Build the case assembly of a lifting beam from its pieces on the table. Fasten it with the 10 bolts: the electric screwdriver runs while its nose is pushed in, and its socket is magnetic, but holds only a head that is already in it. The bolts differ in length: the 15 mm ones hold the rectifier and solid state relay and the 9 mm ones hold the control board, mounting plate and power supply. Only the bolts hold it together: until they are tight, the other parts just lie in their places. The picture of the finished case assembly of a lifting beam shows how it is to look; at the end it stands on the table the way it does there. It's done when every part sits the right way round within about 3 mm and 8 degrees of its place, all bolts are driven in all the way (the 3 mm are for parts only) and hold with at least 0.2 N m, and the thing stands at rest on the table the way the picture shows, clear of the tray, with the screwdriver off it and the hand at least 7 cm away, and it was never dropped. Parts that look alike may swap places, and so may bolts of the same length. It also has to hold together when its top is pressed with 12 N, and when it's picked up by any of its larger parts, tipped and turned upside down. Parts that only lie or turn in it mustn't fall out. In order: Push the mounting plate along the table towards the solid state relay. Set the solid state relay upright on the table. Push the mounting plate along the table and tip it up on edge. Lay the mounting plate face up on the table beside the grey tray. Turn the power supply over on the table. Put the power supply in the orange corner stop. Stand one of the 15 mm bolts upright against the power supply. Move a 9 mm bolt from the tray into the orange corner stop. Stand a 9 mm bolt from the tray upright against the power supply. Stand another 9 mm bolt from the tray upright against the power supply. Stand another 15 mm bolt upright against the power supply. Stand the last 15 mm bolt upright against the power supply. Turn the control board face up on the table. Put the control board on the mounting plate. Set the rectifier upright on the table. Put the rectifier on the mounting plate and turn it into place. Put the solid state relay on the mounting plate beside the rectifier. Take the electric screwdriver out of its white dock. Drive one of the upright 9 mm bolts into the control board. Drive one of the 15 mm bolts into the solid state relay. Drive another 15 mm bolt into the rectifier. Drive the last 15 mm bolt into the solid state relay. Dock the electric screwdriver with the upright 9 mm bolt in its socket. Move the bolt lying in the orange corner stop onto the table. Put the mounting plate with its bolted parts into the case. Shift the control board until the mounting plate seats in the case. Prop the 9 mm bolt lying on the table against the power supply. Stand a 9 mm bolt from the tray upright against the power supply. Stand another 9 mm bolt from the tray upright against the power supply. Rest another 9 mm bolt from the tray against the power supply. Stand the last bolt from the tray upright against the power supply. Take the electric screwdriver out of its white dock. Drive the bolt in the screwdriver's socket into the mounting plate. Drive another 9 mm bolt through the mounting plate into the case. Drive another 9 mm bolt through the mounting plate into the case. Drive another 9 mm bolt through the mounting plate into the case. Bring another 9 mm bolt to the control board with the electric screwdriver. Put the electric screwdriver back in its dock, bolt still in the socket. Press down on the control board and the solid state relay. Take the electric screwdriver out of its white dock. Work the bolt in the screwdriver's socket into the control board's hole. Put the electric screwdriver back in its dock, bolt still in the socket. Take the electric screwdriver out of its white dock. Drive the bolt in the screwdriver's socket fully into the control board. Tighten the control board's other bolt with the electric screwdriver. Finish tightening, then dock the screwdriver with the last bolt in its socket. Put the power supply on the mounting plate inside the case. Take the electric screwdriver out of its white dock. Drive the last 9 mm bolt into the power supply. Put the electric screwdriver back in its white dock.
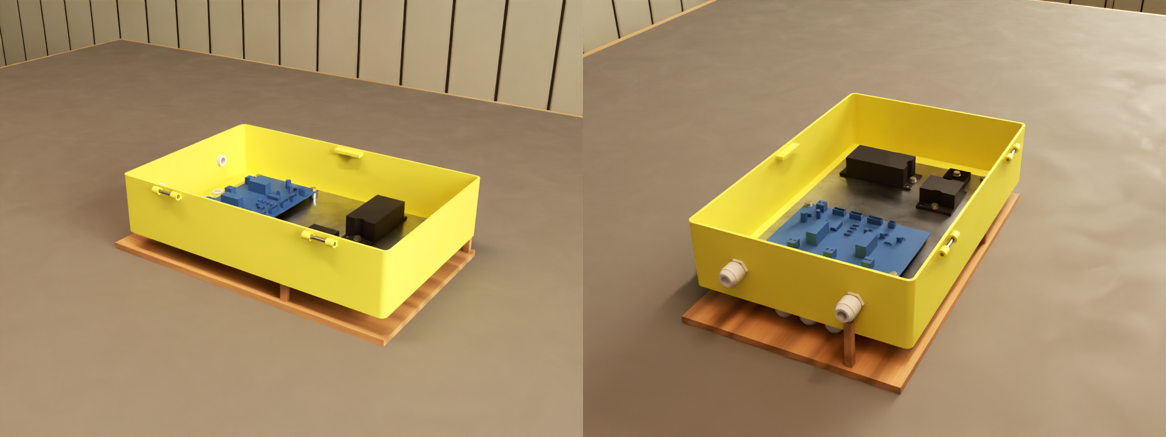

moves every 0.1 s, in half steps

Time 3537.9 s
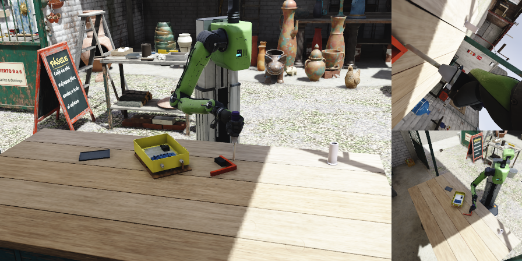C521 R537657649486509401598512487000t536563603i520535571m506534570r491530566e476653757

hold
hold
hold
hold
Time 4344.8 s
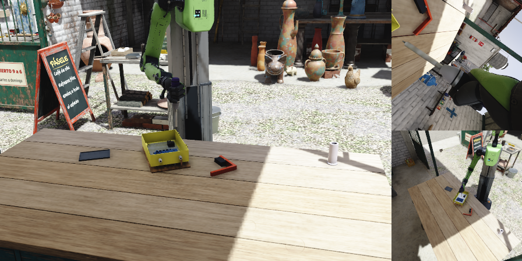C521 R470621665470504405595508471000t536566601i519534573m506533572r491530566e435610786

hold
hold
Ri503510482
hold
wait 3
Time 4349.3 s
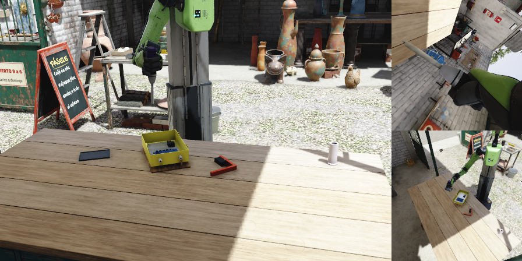C521 R444581628445504416584510446000t537565602i519534573m506533572r491530566e432594750

R439490447500512496500
R448494460500510496500
R457494470500508496500
R472498482501506497500
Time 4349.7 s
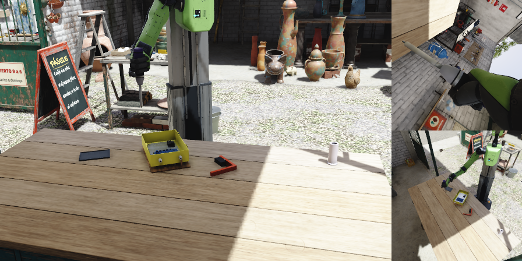C521 R433579619440504420580507440000t537565602i519534573m505533572r491530566e431588743

R488498493
hold
Rm500512485
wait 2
R505500502 B500500502
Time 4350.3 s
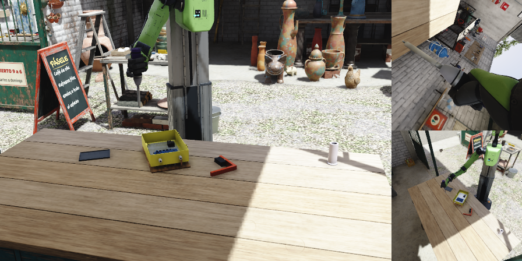C521 R432579619439504421579508440000t537565602i519534573m505533572r491530566e431587742

R515500499501498497500 B500500509
R533500495501496497500 B500500519
R557498491500494500500 B500500531
R574498487500492500500 B500500540
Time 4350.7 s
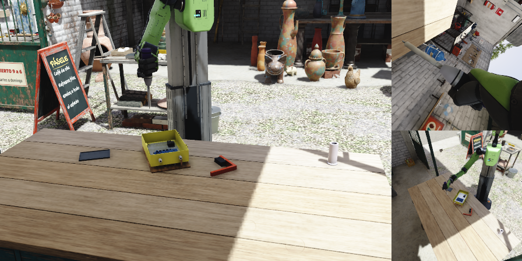C521 R448579615445504417583507445000t537565602i519534573m505533572r491530566e440588738

R578500487500492500500 B500500549
R572500493502492499500 B500500557
R565498498501492497500 B500500565
R561498502501494497500 B500500571
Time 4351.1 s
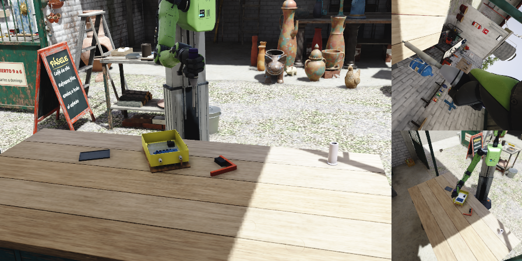C521 R496580609464504407593507464000t537565602i519534573m505533572r491530566e465588729

R558498506502494499500m501512484 B500500577
R551498509502494499500 B500500581
R541500512 B500500583
R528498513500496500500t497504497m500512485 B500500584
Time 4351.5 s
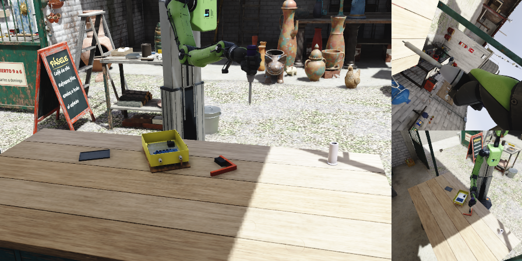C521 R556580618490504401599507490000t537565602i519534572m506533571r491530566e494588726

R516496510 B500500584
R509498509 B500500584
R503498505 B500500581
R492500502t498501500i503511482 B500500577
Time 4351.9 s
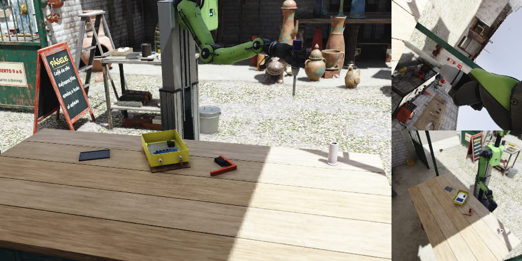C521 R605580640515504401599507515000t536566601i519534572m506533571r491530566e520588730

R481498493502502499500t498500501 B501500572
R473498486502504499500 B501500565
R466496480502504499500t498501500r498513488 B500500558
R462498476503504501500 B500500550
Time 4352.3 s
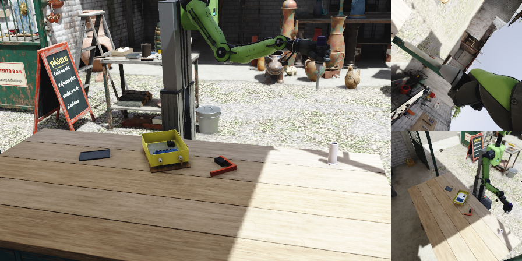C521 R635580661531504405595507531000t537564602i520534572m506533571r491530566e535588734

R458498471503506501500 B500500541
R452498465501506502500 B500500531
R449498458500506500500m499512485 B500500521
R445498453502508499500 B500500510
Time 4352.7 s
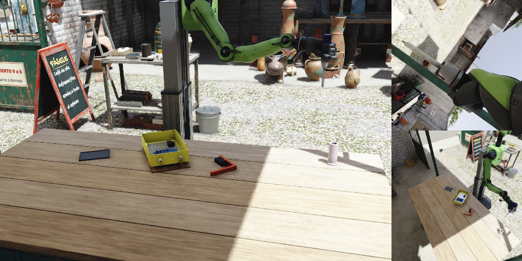C521 R642579667536504407593507536000t537564602i520534572m506533571r491530565e537588733

R445498453503508501500 B506500503
R451498461501508502500 B520500500
R468500475 B536500500
R496506486r499514489 B547500500
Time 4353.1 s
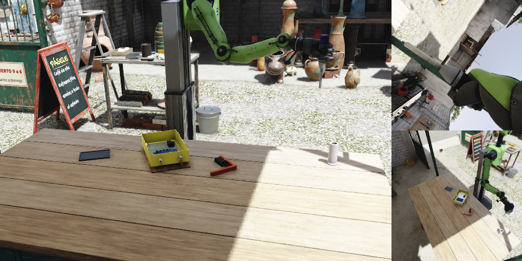C521 R638578657532504405594507532000t537564602i520534572m505533571r491530565e537587725

R510506493503502501500 B550500500
Rm500512486 B544500500
B529500500
hold
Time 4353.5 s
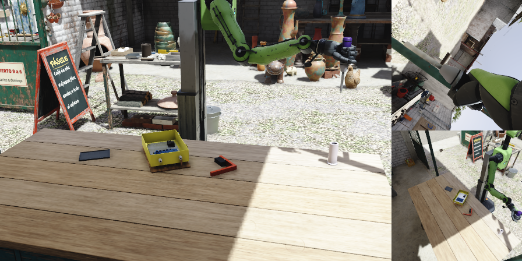C521 R658581651531505405595507532000t537564602i520534572m505533571r491530566e554587720

R479488508 B502500496
R479490503 B499500493
R486498498
R502506499
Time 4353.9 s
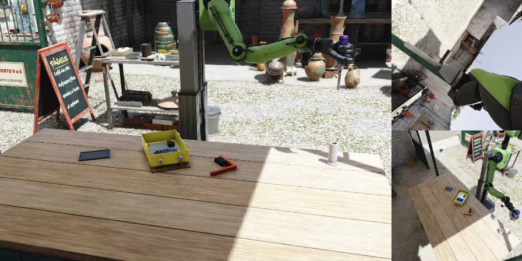C521 R652579649530504405595507530000t537564602i520534572m505533571r491530566e552587719

R512506507
R512500512
R507496514m501512486
hold
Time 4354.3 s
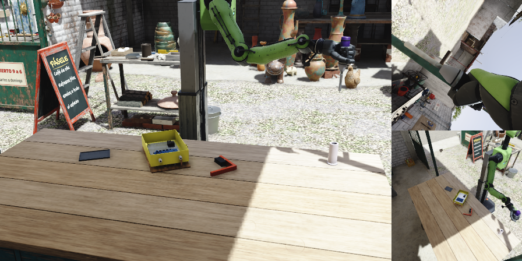C521 R655579650530505405595507530000t537564602i520534572m505533571r491530566e553587720

hold
R499500503
hold
Rm500512486
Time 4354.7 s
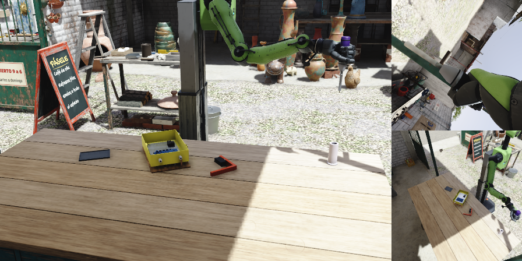C521 R655580650530505405595507530000t537564602i520534572m506533571r491530566e553587720

hold
R499496503
R499502503i502511483
R499514503e500516500
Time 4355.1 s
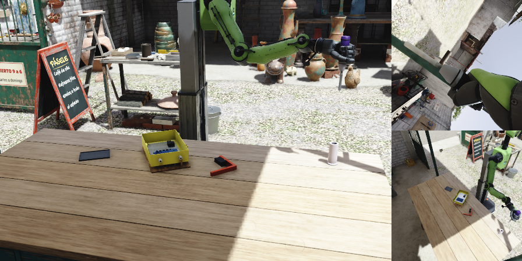C521 R654579650530504405595507530000t537564602i520534572m506533571r491530566e553587720

R500532504m499512486e500534500
R500546504e500550500
R500554504e500558500
R500562504r499513488e500568500
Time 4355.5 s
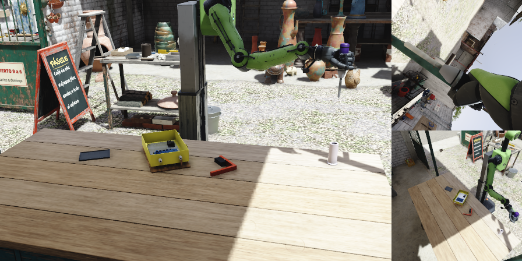C521 R654588650530505405595507531000t537564602i519534572m505533572r491530566e553595720

R500566504e500574500
R500566504e502578499
R500560504e503580496
R500550504e503576496
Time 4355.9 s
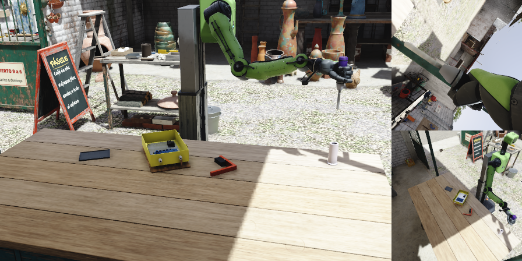C521 R654602649531505405595507531000t537564602i519534572m505533571r491530565e553606720

R500536504e503566496
R500520504m500512485e503552496
hold
hold
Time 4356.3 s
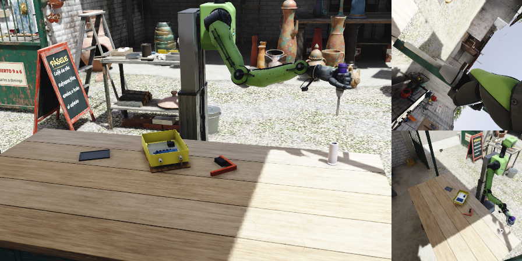C521 R654607649530505405595507531000t537564602i519534572m505533571r491530565e553614720

R500496504
hold
hold
hold
R500504504m501512486
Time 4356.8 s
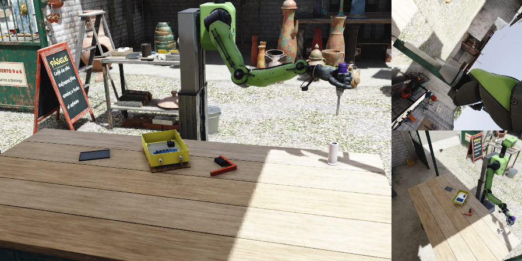C521 R654607649530505405595507531000t537564602i519534572m505533571r491530565e553614720

R498514505e498516501
R498530505e498532501
R500546504e500548500
R502554504e500556500
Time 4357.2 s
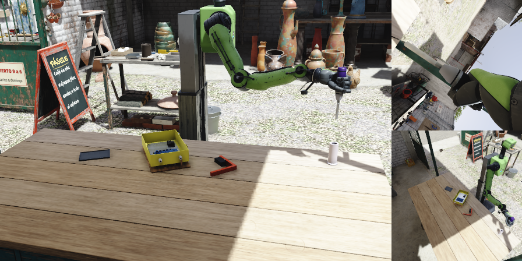C521 R654612650530505405595507531000t537564602i519534572m506533571r491530565e553619720

R500562504m500512486e500566500
R500566504e500574500
R500566504e502578499
R500560504e501580497
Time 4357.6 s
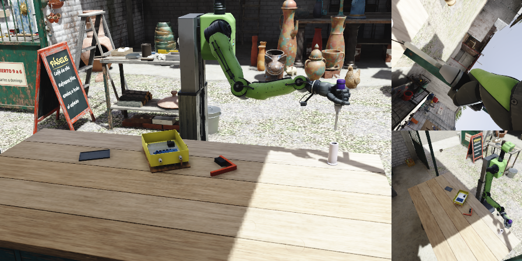C521 R654626649531505405595507531000t537564602i519534572m506533571r491530565e553630720

R500550504r499514489e502576495
R500538504e502568495
R500522504m499512486e502552495
Re503534496
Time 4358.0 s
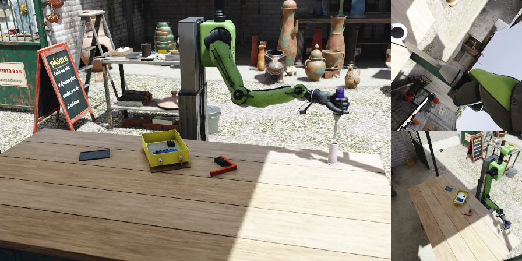C521 R654635649531505405595507531000t537564602i519534572m506533572r491530566e553640720

hold
hold
hold
hold
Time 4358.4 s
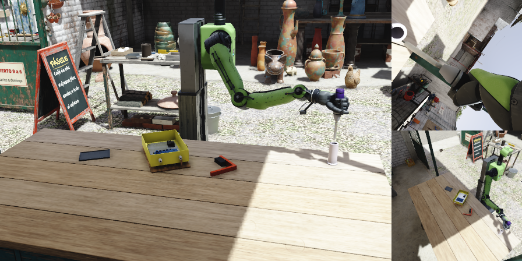C521 R654634649530504405595507530000t537564602i519534572m505533572r491530566e553641720

hold
R500502504
R500504509503498501500
R501506511
